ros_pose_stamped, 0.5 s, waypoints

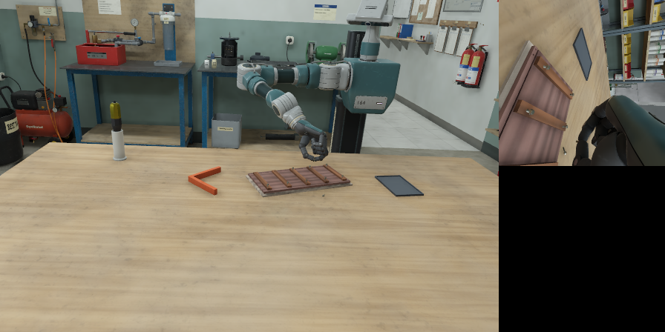R 536 -283 74, 66 -4 -75, 9 100 2, 0, tips 17 40 106, 19 53 108, 7 43 71, -10 41 63, -22 40 57. Base. Camera 1684 -524 527, -92 2 -38, 1 100 4
pose: {position: {x: 0.5361, y: -0.2828, z: 0.0738}, orientation: {x: 0.044, y: 0.934, z: -0.005, w: 0.354}}
gripper: {position: 0.0000}
thumb: {thumb_x: 0.0168, thumb_y: 0.0400, thumb_z: 0.1064}
index: {index_x: 0.0189, index_y: 0.0529, index_z: 0.1082}
middle: {middle_x: 0.0066, middle_y: 0.0430, middle_z: 0.0713}
ring: {ring_x: -0.0101, ring_y: 0.0409, ring_z: 0.0634}
little: {little_x: -0.0216, little_y: 0.0396, little_z: 0.0574}
base: {forward: 0.0000, left: 0.0000, turn_left: 0.000}

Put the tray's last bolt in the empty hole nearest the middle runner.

pose: {position: {x: 0.5195, y: -0.3953, z: 0.0537}, orientation: {x: -0.016, y: 0.865, z: 0.011, w: 0.501}}
thumb: {thumb_x: 0.0179, thumb_y: 0.0410, thumb_z: 0.1054}
index: {index_x: 0.0189, index_y: 0.0510, index_z: 0.1078}
middle: {middle_x: 0.0065, middle_y: 0.0432, middle_z: 0.0716}
ring: {ring_x: -0.0102, ring_y: 0.0411, ring_z: 0.0626}
little: {little_x: -0.0206, little_y: 0.0393, little_z: 0.0567}
base: {forward: 0.0000, left: 0.0001, turn_left: 0.000}
